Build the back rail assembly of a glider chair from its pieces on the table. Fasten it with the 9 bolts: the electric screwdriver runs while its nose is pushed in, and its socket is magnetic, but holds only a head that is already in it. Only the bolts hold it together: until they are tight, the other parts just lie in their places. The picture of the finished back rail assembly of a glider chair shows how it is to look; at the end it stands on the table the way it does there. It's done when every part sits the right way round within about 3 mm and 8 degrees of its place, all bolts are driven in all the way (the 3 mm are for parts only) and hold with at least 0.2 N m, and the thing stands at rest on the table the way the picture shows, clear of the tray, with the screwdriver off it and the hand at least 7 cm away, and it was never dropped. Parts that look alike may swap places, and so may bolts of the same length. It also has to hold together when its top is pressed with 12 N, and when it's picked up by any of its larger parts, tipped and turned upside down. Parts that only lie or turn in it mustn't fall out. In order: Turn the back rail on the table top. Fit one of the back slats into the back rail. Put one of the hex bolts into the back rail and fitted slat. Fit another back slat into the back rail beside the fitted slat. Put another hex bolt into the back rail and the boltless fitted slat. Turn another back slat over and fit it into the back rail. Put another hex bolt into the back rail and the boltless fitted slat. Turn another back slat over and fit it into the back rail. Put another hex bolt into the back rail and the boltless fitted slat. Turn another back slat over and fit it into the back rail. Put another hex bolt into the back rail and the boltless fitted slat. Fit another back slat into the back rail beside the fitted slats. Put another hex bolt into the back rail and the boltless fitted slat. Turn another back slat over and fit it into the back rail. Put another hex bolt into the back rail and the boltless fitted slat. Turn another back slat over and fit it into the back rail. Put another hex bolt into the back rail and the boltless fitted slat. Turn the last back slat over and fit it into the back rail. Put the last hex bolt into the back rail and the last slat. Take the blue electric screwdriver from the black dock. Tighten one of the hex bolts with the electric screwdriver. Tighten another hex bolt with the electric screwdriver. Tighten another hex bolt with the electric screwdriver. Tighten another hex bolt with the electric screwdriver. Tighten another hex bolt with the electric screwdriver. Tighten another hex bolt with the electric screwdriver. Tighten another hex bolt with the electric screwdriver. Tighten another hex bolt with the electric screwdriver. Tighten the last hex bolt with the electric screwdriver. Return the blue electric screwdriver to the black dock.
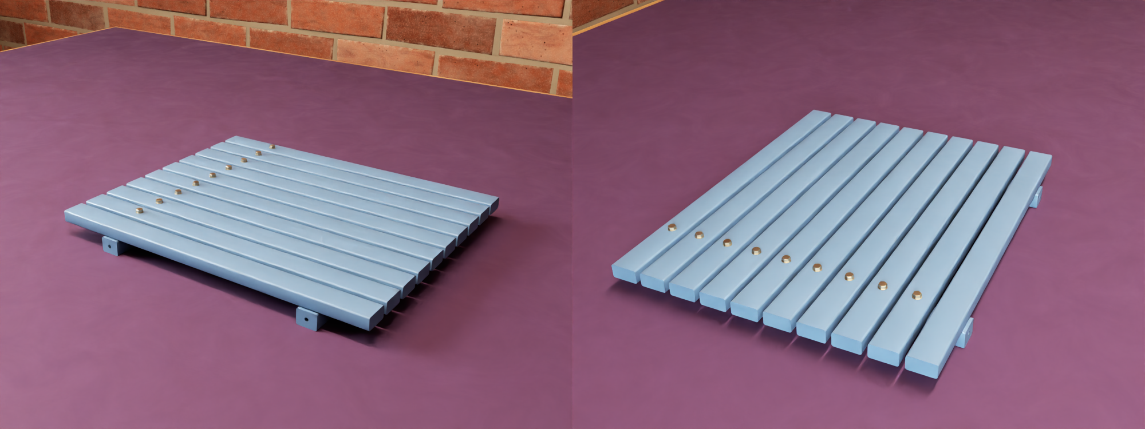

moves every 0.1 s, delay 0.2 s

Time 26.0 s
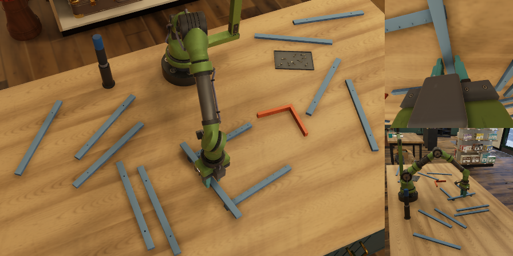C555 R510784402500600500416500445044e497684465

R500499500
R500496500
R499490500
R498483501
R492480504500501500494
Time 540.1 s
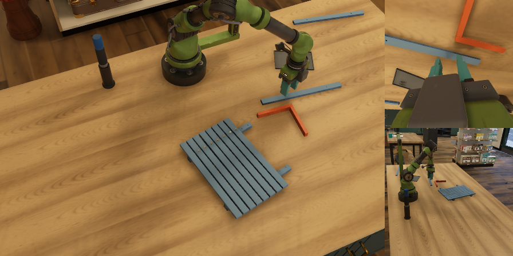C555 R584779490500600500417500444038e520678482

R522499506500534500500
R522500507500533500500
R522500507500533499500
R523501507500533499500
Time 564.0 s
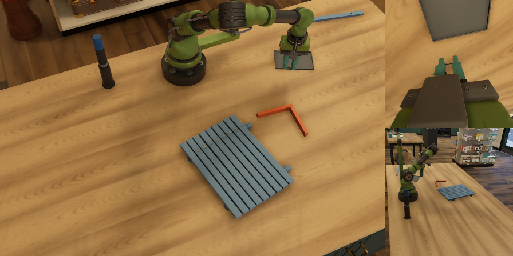C555 R583775512500600500600500506020e522685475

R493511492500472500500
R495517495500481500500
R497522498500490500500
R499522499
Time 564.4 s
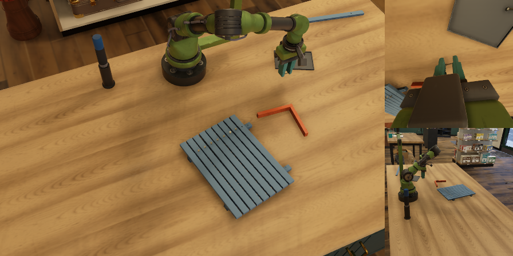C555 R580779508500600500587500550020e521688471

R500517499
R500511499
R500505499500500500504
hold
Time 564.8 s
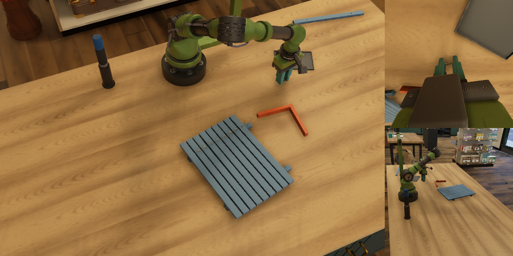C555 R579788508500600500584500555020e524692470

R500501500
hold
hold
hold
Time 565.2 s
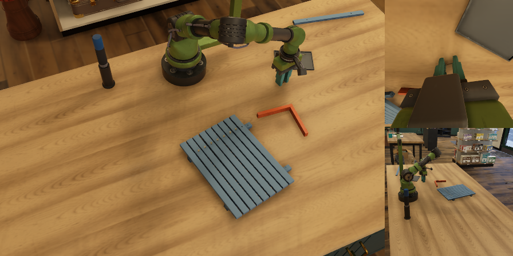C555 R580789508500600500584500555023e524692470

hold
R500501500500500500500
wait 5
R500499499
R500497499501502500500e497502497
R500494499503507501500
R500493499505512503500
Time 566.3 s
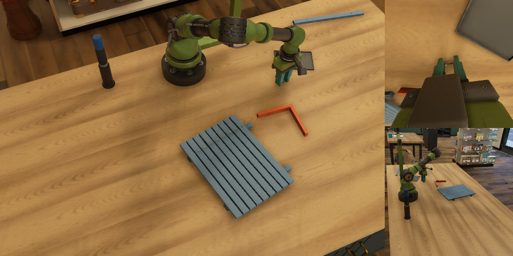C555 R579788507500600500584500555024e524692469

R500494500508519504500
R500495501511524504500
R500495500512527503500e486511485
R500495500513529502487
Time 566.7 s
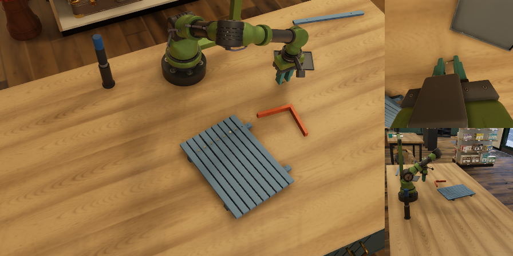C555 R580786507497599511594499534024e520694466

R501495499514530501500
R501496499515530500500
R501495500514530498500
R501495500513529496500e468509486
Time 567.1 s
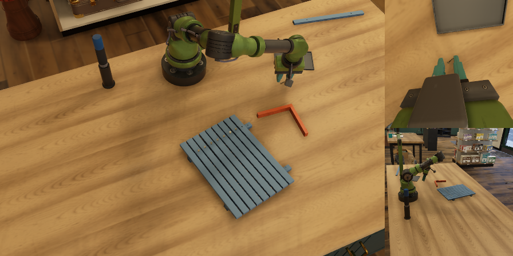C555 R580783507504595531599500489024e511699459

R501496499513529494500
R500496499512529493500
R500496500510526493500
R500497500508521494500
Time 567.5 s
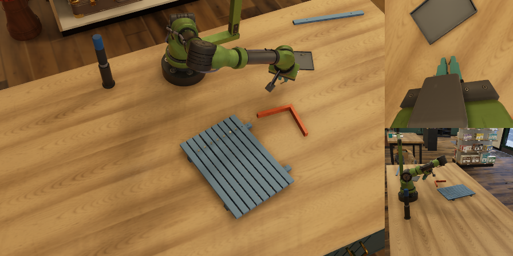C555 R580781507528586543584500446011e497701454

R500498499505515495500
R500498499503509497500
R500499500
hold
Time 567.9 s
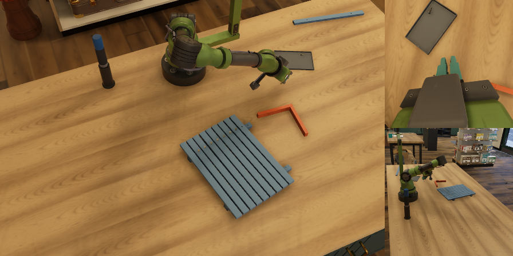C555 R580780507547578541565500424011e491697456

hold
hold
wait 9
R500505500
R500511501500501500500
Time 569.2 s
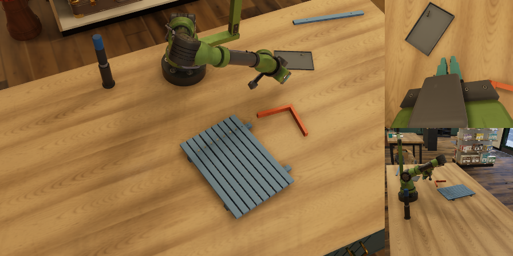C555 R580780507548578541564500423011e491697456

R500513501
R500513500
R500510500
R500506500
